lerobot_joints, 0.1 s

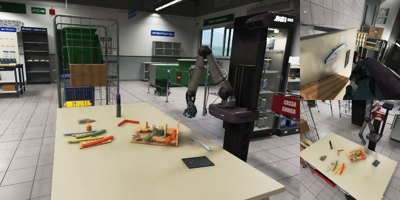R joints 27 32 -16 135 -102 -74 -55, 387 -29 128, 80 21 -56, -26 96 -2, 4, tips 17 33 106, 18 61 108, 6 43 74, -10 40 66, -21 39 59. Torso joints 644. Base. Camera 1203 1204 573, -38 -90 -22, -92 39 3
{"j1.pos": 27.1, "j2.pos": 32.2, "j3.pos": -15.9, "j4.pos": 134.6, "j5.pos": -102.2, "j6.pos": -73.6, "j7.pos": -55.2, "grip.pos": 4, "thumb_x.pos": 17.2, "thumb_y.pos": 32.8, "thumb_z.pos": 106.0, "index_x.pos": 18.2, "index_y.pos": 60.6, "index_z.pos": 107.6, "middle_x.pos": 6.2, "middle_y.pos": 43.0, "middle_z.pos": 73.7, "ring_x.pos": -9.8, "ring_y.pos": 40.3, "ring_z.pos": 65.6, "little_x.pos": -21.4, "little_y.pos": 39.0, "little_z.pos": 59.4, "t1.pos": 643.5, "forward.pos": 0.0, "left.pos": 0.0, "turn_left.pos": 0.0}

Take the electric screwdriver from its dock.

{"j1.pos": 27.0, "j2.pos": 32.2, "j3.pos": -15.9, "j4.pos": 134.6, "j5.pos": -102.3, "j6.pos": -73.5, "j7.pos": -55.2, "grip.pos": 4, "thumb_x.pos": 17.1, "thumb_y.pos": 33.5, "thumb_z.pos": 106.1, "index_x.pos": 17.5, "index_y.pos": 60.2, "index_z.pos": 107.5, "middle_x.pos": 6.1, "middle_y.pos": 43.2, "middle_z.pos": 74.0, "ring_x.pos": -9.9, "ring_y.pos": 40.6, "ring_z.pos": 65.2, "little_x.pos": -21.4, "little_y.pos": 39.1, "little_z.pos": 58.8, "t1.pos": 643.5, "forward.pos": 0.0, "left.pos": -48.1, "turn_left.pos": 0.1}
